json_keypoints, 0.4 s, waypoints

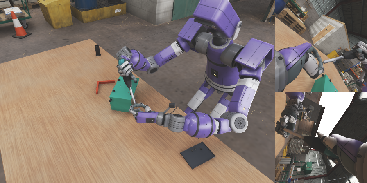R 677 -124 364, 92 36 -13, -28 86 43, 0, tips 65 96 79, 21 35 80, 5 31 73, -11 24 54. L 637 -56 217, -11 -99 -5, -99 11 0, 0, tips 17 -39 106, 19 -52 108, 7 -45 63, -10 -43 56. Base. Camera 1009 461 845, -46 -61 -65, -79 61 0
{"right": {"points": [565.7, -167.0, 379.4, 679.4, -132.4, 359.9, 673.8, -115.2, 368.5], "thumb": [64.6, 95.9, 78.7], "index": [20.8, 34.5, 80.4], "middle": [4.9, 30.7, 73.3], "ring": [-11.2, 24.0, 54.0]}, "left": {"points": [650.0, 62.7, 223.5, 627.3, -55.4, 216.9, 647.2, -57.5, 216.9], "thumb": [17.2, -39.2, 106.4], "index": [19.3, -51.6, 108.0], "middle": [6.5, -45.0, 62.8], "ring": [-9.9, -42.9, 56.2]}, "base": [0.0, 0.0, 0.000]}

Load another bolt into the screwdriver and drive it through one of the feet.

{"right": {"points": [565.1, -131.8, 400.3, 679.7, -122.1, 364.8, 678.4, -103.3, 371.3], "thumb": [64.2, 95.5, 79.6], "index": [21.4, 34.5, 74.5], "middle": [5.1, 31.2, 66.8], "ring": [-11.3, 27.2, 50.8]}, "left": {"points": [649.6, 62.1, 224.4, 626.9, -56.0, 217.8, 646.8, -58.1, 217.8], "thumb": [17.9, -43.8, 104.2], "index": [20.3, -46.5, 104.9], "middle": [6.5, -45.0, 62.7], "ring": [-9.9, -42.8, 56.2]}}
